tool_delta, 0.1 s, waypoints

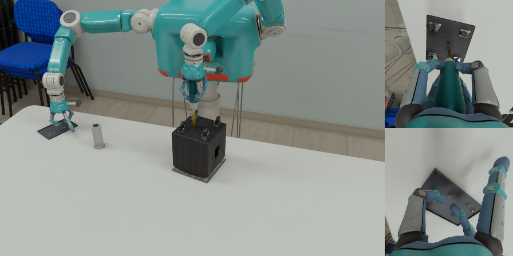R -586 906 1428, -1 100 -1, -73 -1 -69, 11, tips 0 -13 111, 92 0 112, 0 12 111, -93 0 111. L -1 628 1166, 0 100 -1, 45 -1 -90, 26, tips 0 20 122, 20 0 122, 0 -20 122, -21 0 122. Base. Camera 1693, -1 55 84, 100 1 0

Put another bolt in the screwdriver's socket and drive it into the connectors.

R500500502500500500501t500500500i504500496m500501500r498500498 L500500504500500500485t500469478i458504464m502539469r540504466 B499500500
